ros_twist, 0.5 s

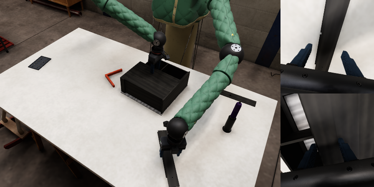R 585 138 898, 7 -1 -100, 99 -9 7, 53. L 1017 470 819, 4 -4 -100, -62 79 -6, 72. Base. Camera 1524 628 1758, -59 -38 -71, -54 84 0

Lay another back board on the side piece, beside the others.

right_twist: {linear: {x: -0.001, y: 0.002, z: 0.016}, angular: {x: 0.00, y: -0.04, z: 0.00}}
right_gripper: {position: 0.059}
left_twist: {linear: {x: 0.000, y: 0.000, z: 0.000}, angular: {x: 0.00, y: 0.00, z: 0.00}}
left_gripper: {position: 0.072}
cmd_vel: {linear: {x: 0.000, y: 0.000}, angular: {z: 0.000}}
